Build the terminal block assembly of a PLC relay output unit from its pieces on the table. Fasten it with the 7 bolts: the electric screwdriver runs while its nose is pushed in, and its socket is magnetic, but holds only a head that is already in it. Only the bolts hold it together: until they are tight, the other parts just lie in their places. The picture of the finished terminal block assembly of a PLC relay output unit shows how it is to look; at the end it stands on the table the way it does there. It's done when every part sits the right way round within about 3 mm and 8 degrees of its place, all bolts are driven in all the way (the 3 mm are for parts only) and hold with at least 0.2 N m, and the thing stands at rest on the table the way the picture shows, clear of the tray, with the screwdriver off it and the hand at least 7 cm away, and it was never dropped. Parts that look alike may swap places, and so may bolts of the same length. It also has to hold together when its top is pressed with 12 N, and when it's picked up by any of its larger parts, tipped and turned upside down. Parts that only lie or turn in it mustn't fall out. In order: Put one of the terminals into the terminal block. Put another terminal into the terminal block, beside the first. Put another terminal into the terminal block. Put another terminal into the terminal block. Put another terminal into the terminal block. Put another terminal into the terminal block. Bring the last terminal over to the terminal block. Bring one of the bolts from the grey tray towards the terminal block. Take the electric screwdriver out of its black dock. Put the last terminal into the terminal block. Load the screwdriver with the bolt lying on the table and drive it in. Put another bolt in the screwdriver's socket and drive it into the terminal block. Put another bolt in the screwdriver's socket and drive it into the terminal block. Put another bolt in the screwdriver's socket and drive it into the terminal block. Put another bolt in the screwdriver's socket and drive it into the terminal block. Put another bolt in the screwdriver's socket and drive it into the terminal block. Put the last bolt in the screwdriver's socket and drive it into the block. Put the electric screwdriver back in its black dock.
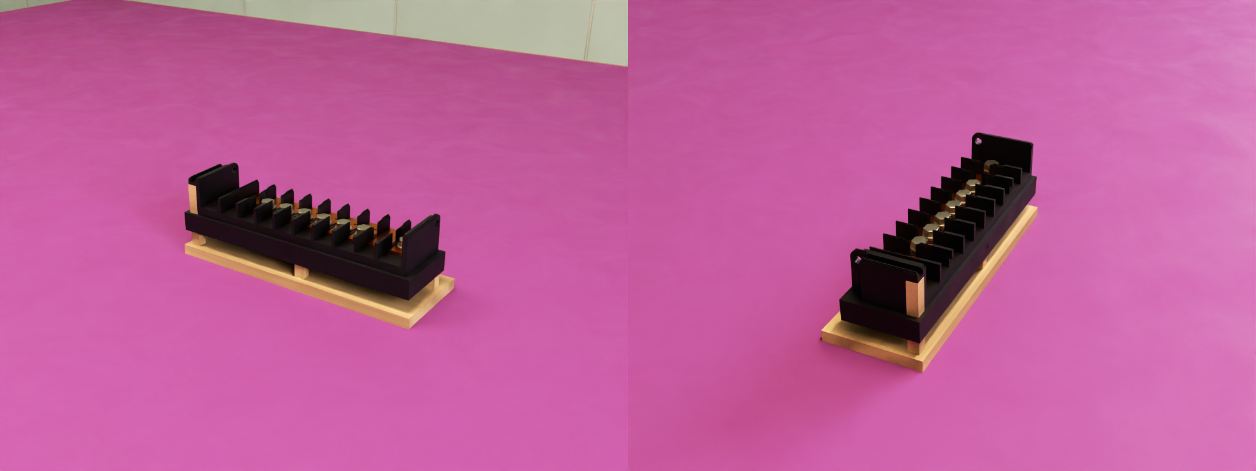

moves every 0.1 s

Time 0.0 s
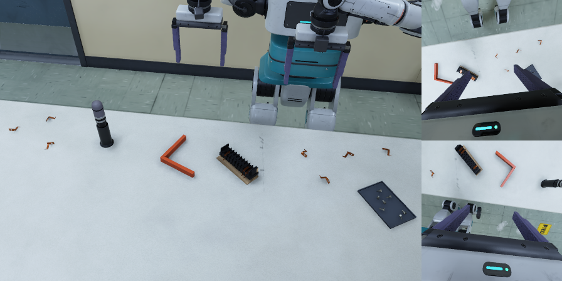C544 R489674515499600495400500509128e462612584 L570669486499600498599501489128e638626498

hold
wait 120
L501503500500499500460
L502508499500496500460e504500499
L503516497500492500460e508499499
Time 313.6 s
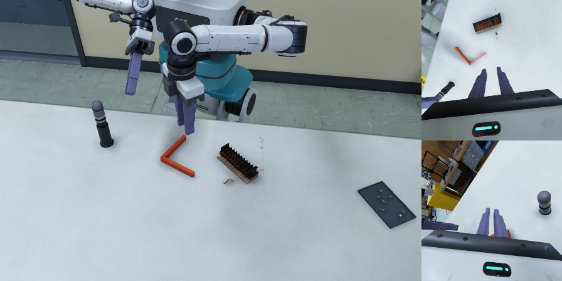C544 R435675475479559422455565562012e375624552 L480676444499600500551501414030e545626473

R489500506500504500500 L485500501500503500500 B500500446
R490500506500503500500 L486500502500503500500 B500500441
R491499506500502500500e497497508 L488500503500503500500 B500500436
R492500506500502500500 L489500503499503500500e490506498 B500500431
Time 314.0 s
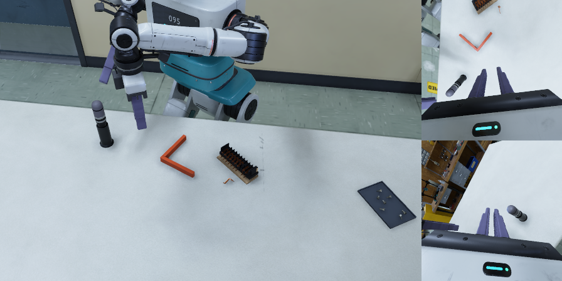C544 R412675490462559429471565570012e370624576 L448676449499600501529501404030e519626466

R493500506500503500500 L490500504499502501500e490511497 B500500427
R494501506 L490500503500502501500 B500500424
R496500505500502500500 L493500503e491508499 B500500422
R497499504 L495499504500501500500 B500500420
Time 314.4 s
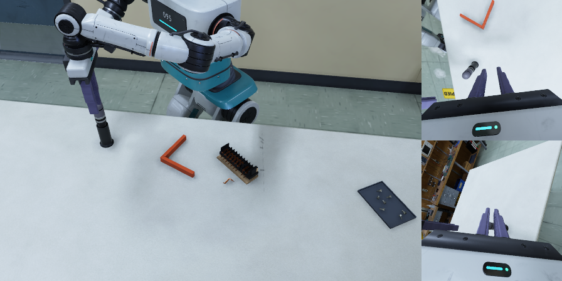C544 R390675514444559442491565575012e371624606 L414676465499600501503501400030e486630462

R498500503501501500500 L496501503500501500500e494507500 B500500419
R498501503 L497500502 B500500419
B500500419
B500500421
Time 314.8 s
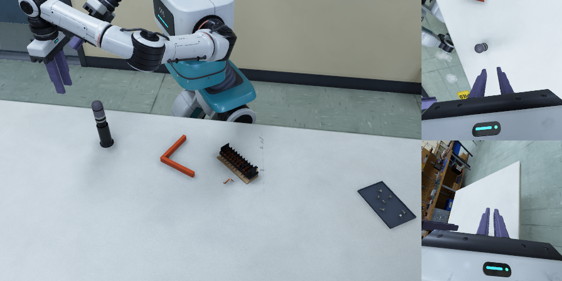C544 R376675541431560459511565576012e381624635 L386676488499600501477501403030e454631467

R501499498 L501500498 B500500423
R501500496500499500500 L503500496 B500500426
R501500495 L504500495500499501500e507494496 B500500430
R502500495500499500500 L504500495500498501500e509490496 B500500434
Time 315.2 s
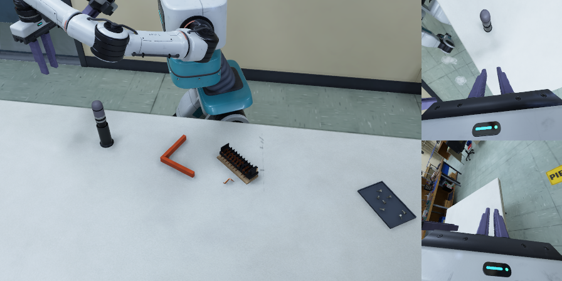C544 R370676566424560474527565572012e396624657 L369676511499600501457501410030e430630476

R502499493500498500500 L504499493500498500500e508490495 B500500439
R501500492500498500500 L504500492500498500500 B500500444
R500501491500498500500 L505500490500498500500e508494492 B500500450
R500501490500498500500 L505501488500498500500 B500500457
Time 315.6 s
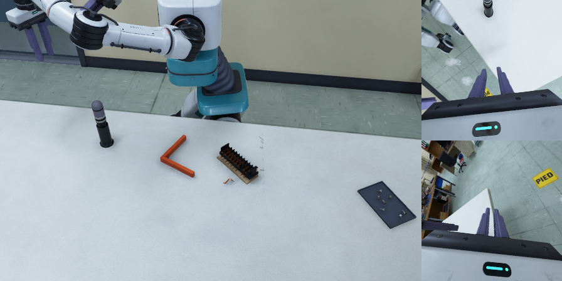C544 R369675582421560485536565567012e410624670 L361676528499600501445501417030e416627485

R500500489500497500500 L505499488500497500500 B500500464
R500499488500497500500 L505500486500497500500e508498489 B500500471
R499499487500497500500 L505500486500497500500 B500500478
R500500486500497500500 L505500486501497500500 B500500486
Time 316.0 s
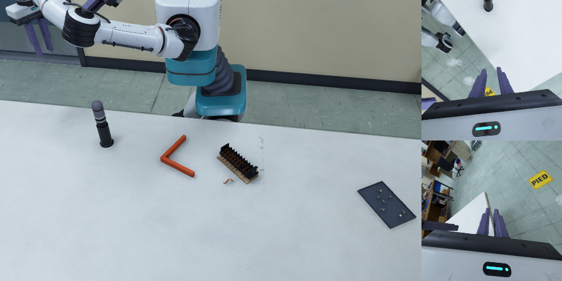C544 R369675586421560488538565566012e417624674 L359676533499600501442500419030e410626487

R500500486500497500500 L506500485500497500500 B500500494
R499500487500497501500 L505500484500496500500 B495500499
R499500489500497501500 L504500487 B485500500
R501499493500498500500 L504499492500498500500e505498494 B473500500
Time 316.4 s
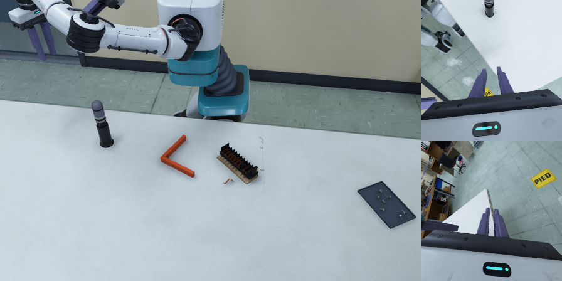C544 R373676581421559485536565567012e419624671 L364676527499600502445501416030e415627482

B462500500
R502499499 L502499499 B453500500
B445500500
B440500500
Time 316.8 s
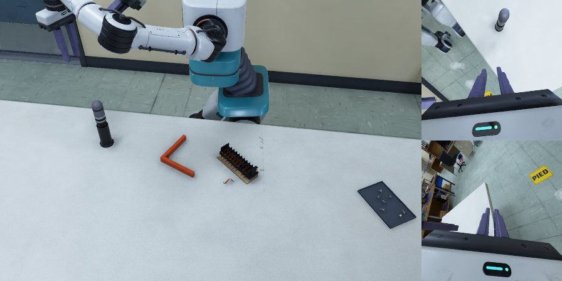C544 R395676579421560485536565568012e439624669 L387676525499600501446501416030e435627480

B438500500
B438500499
B440500499
B444500500
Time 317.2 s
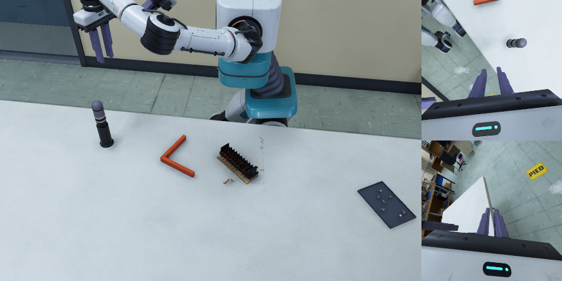C544 R423675577421559485536565567012e467624667 L414676523499600501446501416030e463627478

B451500500
B459500500
B470500500
B481500500
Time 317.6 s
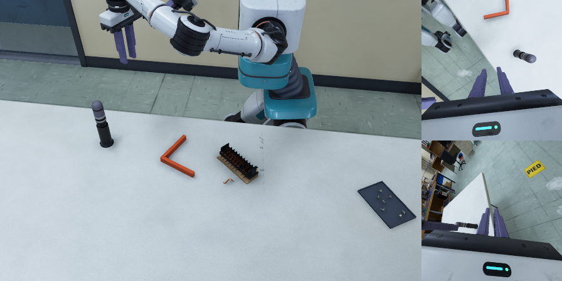C544 R440675576421559485535565567012e485624666 L431676522499600501446500416030e482627477

R498501500
R498501499500499500500 L499501499 B500500504
R498501496 L501501496500499499500 B501500511
R500500491500498500500 L504500490500498500500 B500500519
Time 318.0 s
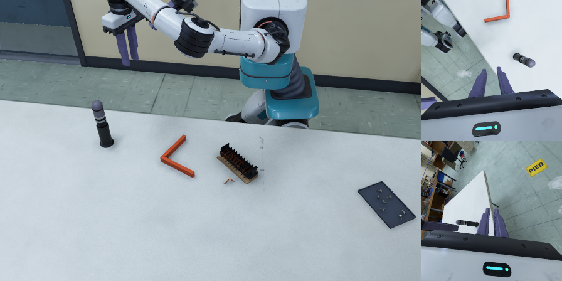C544 R440675572421559482533565569012e485624665 L433676518500600501448501414030e485627475

R502499487500497500500 L507499486500497500500 B499500527
R501500487500497500500 L507500486500497500500 B499500534
R501501487500497500500 L507501487500497500500 B500500540
R501500487500496500500 L507500487500497500500 B500500547
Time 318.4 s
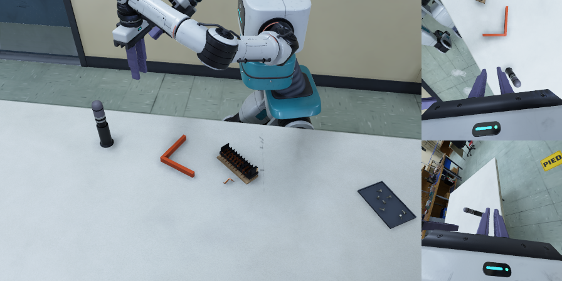C544 R442675553425559470522565573012e476624653 L445676499499600501463501407030e500628463

R502500488500496500500 L507500487500497500500 B500500553
R503500489500497500500 L508500488500497500500 B500500559
R503499489500498500500 L509499490500497500500 B500500564
R503500490500498500500 L508499491500497500500 B500500569
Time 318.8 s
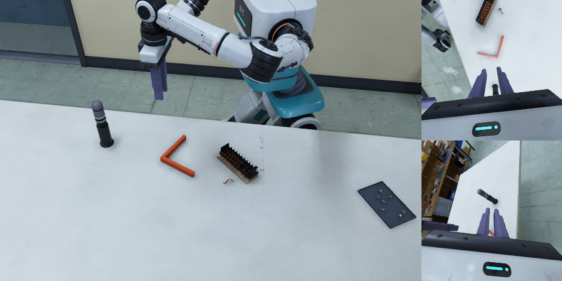C544 R451675527434560454504564576012e463624634 L466676474498600501485501401030e526629451

R504500492500497500500 L508500492 B500500572
R503500493 L507500494500498499500 B500500575
R503500495500499500500 L506500495 B500500578
R503500496500499500500 L505500496500499500500 B500500580
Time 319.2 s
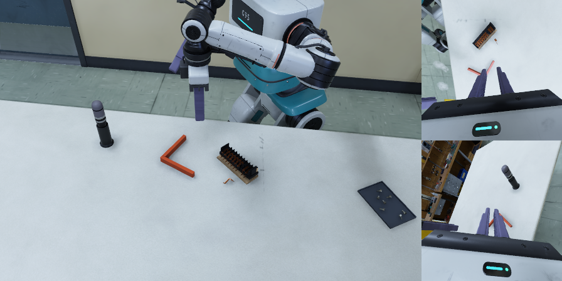C544 R468675500449560438484564575012e453624608 L496676453499600501512501401030e559630446

R503500496499498500500 L505500497500499500500 B500500581
R502500498 L504500499 B500500581
R501500500 B500500581
B500500580
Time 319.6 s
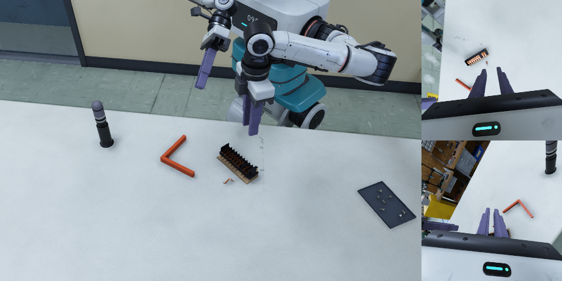C544 R491675479467559426465565568012e448625580 L530676441498600500537501407030e593631450

R500500501 L498500500 B500500578
R498500502500501500500 L496500501 B500500574
R496500502 L495500501500501500500 B500500571
R495499502500501500500 L494499501500502500500 B500500567
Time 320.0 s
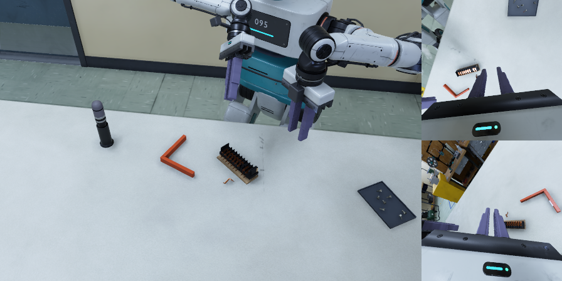C544 R513675467484559421451565559012e450625555 L560676438498600500556501417030e621630461

R494500503500502500500 L493499500 B500500563
R493500503500502500500e498496505 L491500500500502500500e492494500 B500500558
R491500503500502500500 L489500500500502500500 B500500552
R490499503500502500500 L488500500500502500500 B500500545
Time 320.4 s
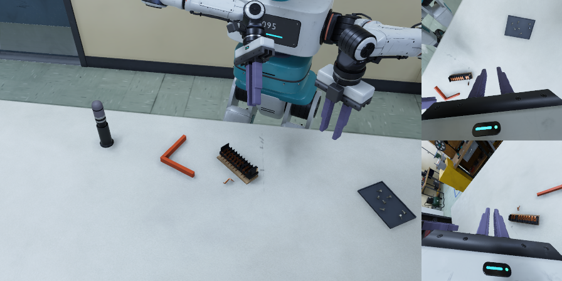C544 R529675461496559420443565551012e455624537 L580676440498600500568501426030e637629474

R490500503500503500500 L487500499500503499500 B500500539
R489500503500503500500 L486500498500503500500 B500500532
R488500503500503500500 L485500498500503500500 B500500524
R487500504500503500500 L485500498500503500500 B500500516
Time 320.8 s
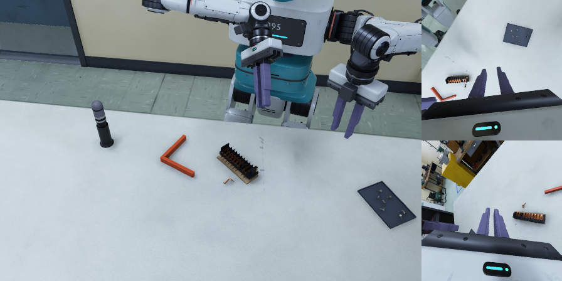C544 R535675460499559420441565548012e457624528 L586676441498600500571501429030e642628480

R486500504500503500500 L484500497499503500500 B500500509
R487500503500503500500 L484500498499503500500
R489500503500503500500 L486500498500503500500
R492500502500503500500 L490500499
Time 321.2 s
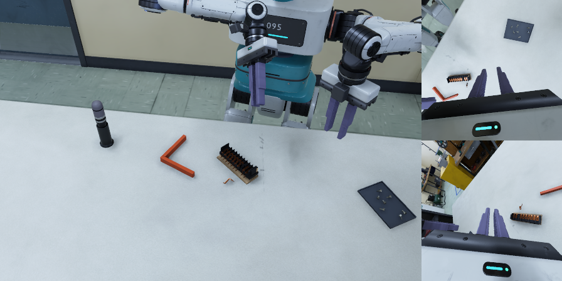C544 R530675461496559420443565550012e454624529 L581676440499600500568501427030e638627479

R496500501 L495500499500501500500
R498500501 L498500499
R499500500 L499500500
hold
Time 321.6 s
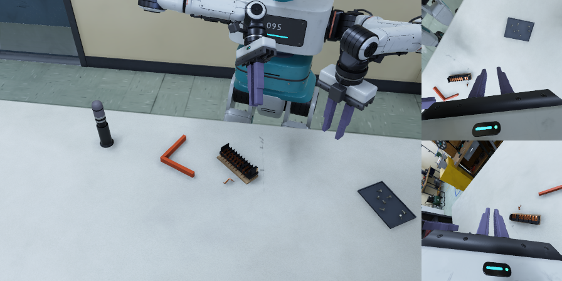C544 R529675461496559420443565551012e454624529 L580676440499600500568501427030e637627479

hold
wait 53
R499500500500500500540 L500500500500500500479
R495501501501501499540 L501501500500496500500
R489502503502502498540 L502502500500491500500
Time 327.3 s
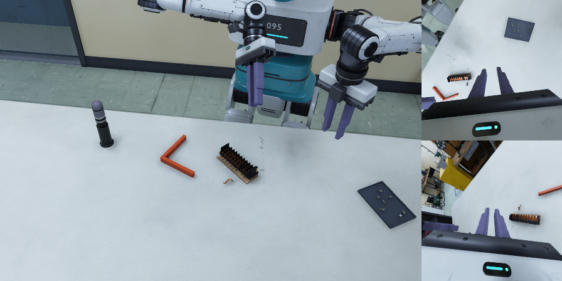C544 R529675461495560420444565552026e453624530 L580676440499600500570501428030e637627479

R479503505504503496540 L505505500500483501500
R469506507507504495526 L508507500500475501500
R459506509509506493500 L509509500500468501500
R452505510510507492500 L510510500500462502500
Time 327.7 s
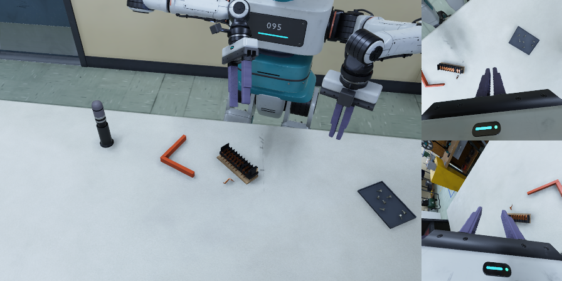C544 R515678464495567426453564561068e442629539 L582679441497600499591502458008e641628480

R449506511511508493500 L511511501501460502500e515501507
R448508512511509493500 L512511501501460502500
R448508513511509493500e477513537 L512511501501460502500
R448507512511509494500 L511511501502459502500
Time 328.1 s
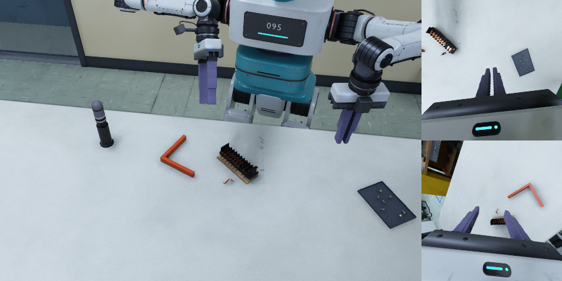C544 R492681470496579439469557576073e429636555 L585684443495600497598505519008e648629483

R449505512511510494500 L511511500502459502500
R449504512511510494500 L512512499502460502500
R449504513511510495500 L512511499503460502500e512503507
R450504513510510496500 L512511499503460502500
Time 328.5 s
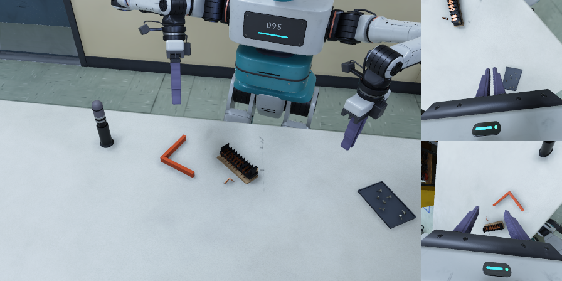C544 R471683475496588452484547587073e424641567 L588689443494600497574507567008e653631485

R450506514510511496500 L512511499503460502500
R448507514511511496500e497502512 L512511501503459502500
R448507513511511497500 L512511500504459502500
R449506513511511498500 L513511499504460502500
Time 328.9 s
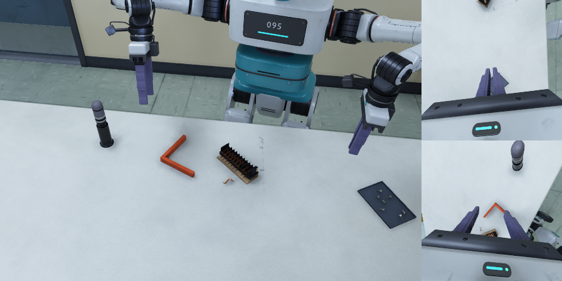C544 R446686482496595470503531595073e422643573 L592694441492600498512503599008e659633488

R449507513511511498500 L513511500504460502500
R449507514511511498500 L513510501504460502500e511504510
R450507514511511499500e502498493 L512511501505460502500
R451505511510511500500 L511511501505460502500
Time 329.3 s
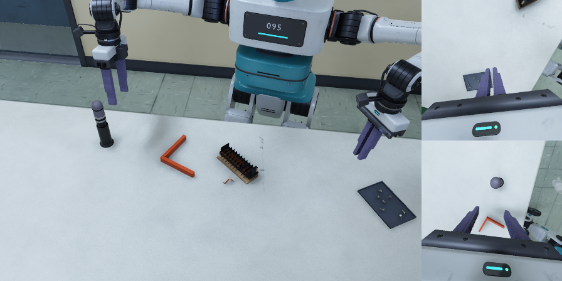C544 R423690488496599487520513597073e422644571 L597699439489599499452496588008e664636492

R455503510509510501500 L512511501505460503500
R461504511509509501500 L513512501505460503500
R471502508506507501500 L512511500506460502500
R480502503504504501500 L511511499507460502500
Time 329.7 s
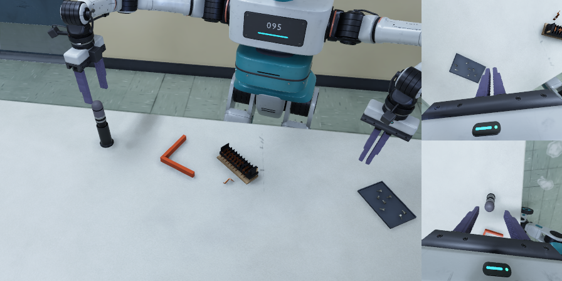C544 R405692493497600500533501594073e424642566 L603704437486599499411487543008e668639495

R489501500502502501500 L512512499507460502500
R497500499501501501500 L512512500507460502500
L511511500507460502500
R500500500 L511510500507460502500
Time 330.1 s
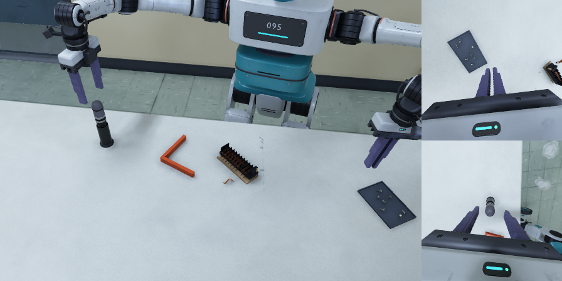C544 R403692493496600502535499594073e424642564 L610709436482598500403482482008e672643498

L512510500507461503500
L512510500507461503500
L512511500508461502500
L511512500509461502500
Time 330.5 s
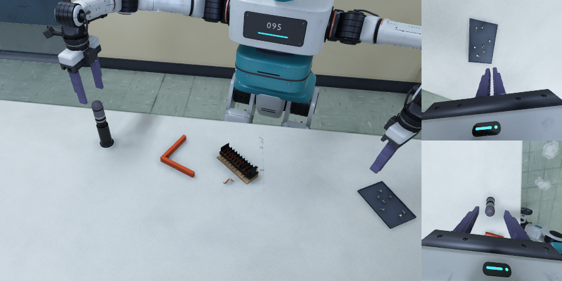C544 R403692493496600502535500594073e424642564 L618714436478598499432484428008e675647502

L511512500509460503500
L512511500509461503500
L511512501509464502500
L509514501508467502500
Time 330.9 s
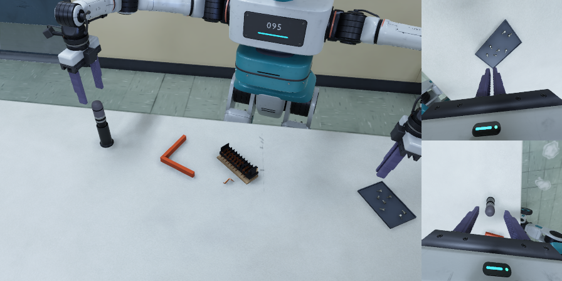C544 R403692493496600502535500594073e424642564 L624720437474597499485495401008e678650505

L507515500506474502500
L505516500504483501500
L503514499503490500500
L501512500501496500500
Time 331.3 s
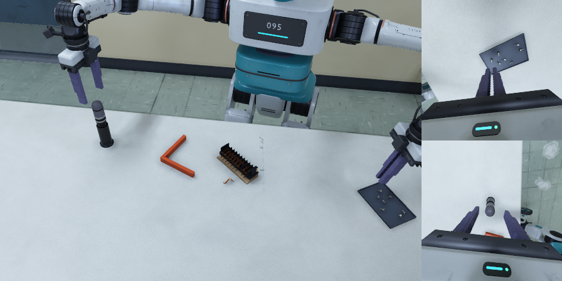C544 R403692493496600502535500594073e424642564 L627727438473596498515502401008e678652506

L500508500
L501503500
hold
hold
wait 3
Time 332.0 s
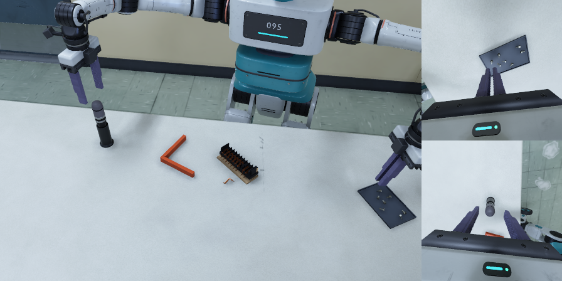C544 R403692493496600502535500594073e424642564 L628729438473596498515502401008e678653506

hold
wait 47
R501505498 L500502500500502500500
R503510496 L500504500500505500500
R505517495 L501509500500508500500
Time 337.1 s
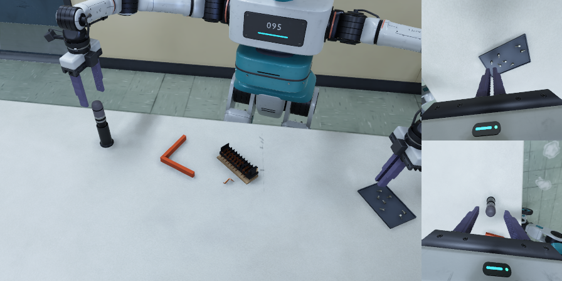C544 R403695492496600502535500594073e424643564 L627730438473596499510502400008e678652505

R506522495 L501512500500511500500
R504526498 L500512501500511500500
R503528499 L499511500500509500500
R502527500 L498510500
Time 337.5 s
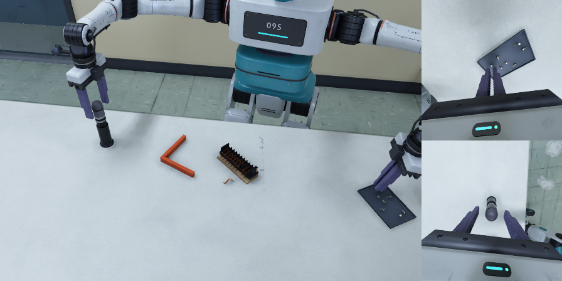C544 R405707491496600502535499594073e423647565 L627736438473596503495502400008e676652502

R501524500 L497509499500501500500
R500518501 L498507500
R499511501 L498506500
R499505500 L499505500
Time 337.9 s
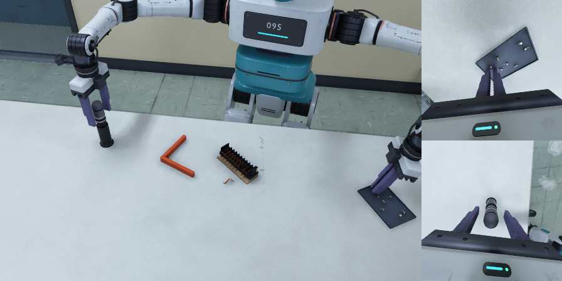C544 R405714492496600502535499594073e422650566 L626739437473596503495502400008e675653501

L500503500
R500500500
R500500500500500500460 L500501500500500500492
R500500500500500500460
R500500500500500500460
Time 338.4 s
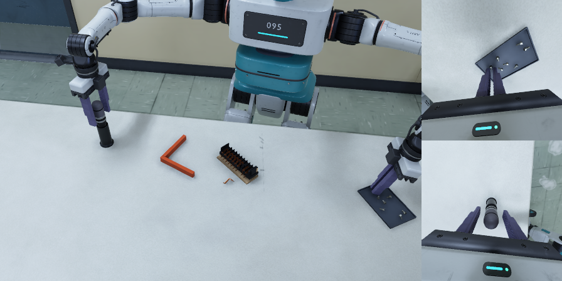C544 R405714491496600502535500594055e422650566 L626739437473596503495502400003e675653501

R500500500500500500460
R500500500500500500460
R501500501500500500490
R501500501500500500490
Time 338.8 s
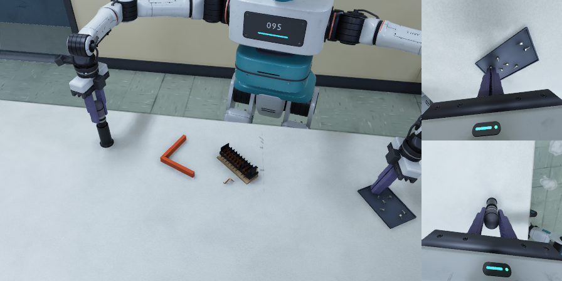C544 R405714491495600501535500594035e422650566 L626739437473596503495502400003e675653501

R501500501501500500490
hold
hold
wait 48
L500500500
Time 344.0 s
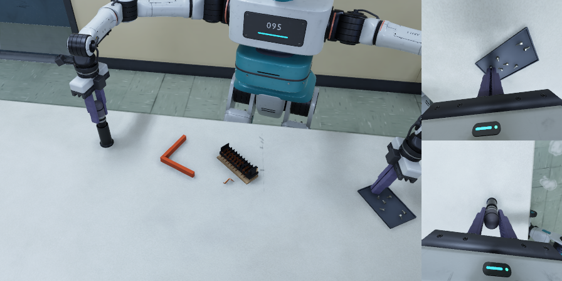C544 R405714491495600502535500594035e422650566 L626739437473596503495502400003e675653501

R501497501e501495499 L500498500
R501493500 L501493500
R501484500 L501485500500501500500
R501475499 L499480500500503501500
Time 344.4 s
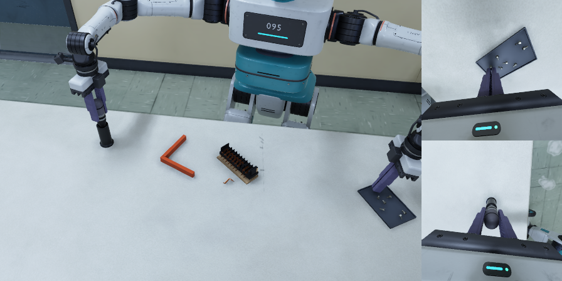C544 R405711491495600503535499594035e423648565 L626736437473596503494502400003e676653502

R501468499 L494479501499509502500
R501462498 L488481500498516503500
R502459498 L478487500497523505500
R504460498500502500500 L471495501496529507500
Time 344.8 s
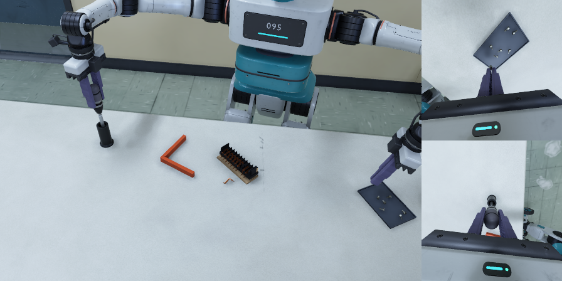C544 R406695491496600502535499594035e424643563 L620728437470595507471498404003e674651500

R511467496500507500500 L466498501495533509500
R520475493500512500500 L463499501494534510500
R530484487500517501500 L462500501492534511500
R538491482500522500500 L462500501491534512500
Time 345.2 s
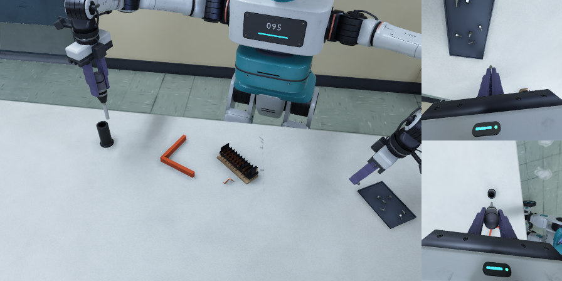C544 R414684487495600503551500586035e427638559 L602727436462591517429483432003e667651491

R544496480500526500500e507492486 L461500500491534513500
R547499479500528500500 L461499499490533513500
R548500478500528500500 L461498500489532514500
R547500478500528500500 L461498501488532515500
